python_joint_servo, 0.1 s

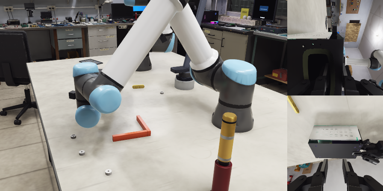R joints 63 9 102 113 123 86, 305 61 242, 50 -24 -83, 40 91 -2, 30. L joints -4 37 103 48 27 -91, 477 98 107, -40 -92 1, 0 1 100, 22. Camera 755 1112 471, -40 -84 -36, -91 42 1
right.servo_j([1.099, 0.162, 1.786, 1.980, 2.153, 1.503])
right.gripper.move(0.030)
left.servo_j([-0.064, 0.641, 1.800, 0.845, 0.472, -1.596])
left.gripper.move(0.022)

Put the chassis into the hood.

left.servo_j([-0.063, 0.658, 1.795, 0.833, 0.470, -1.617])
left.gripper.move(0.000)
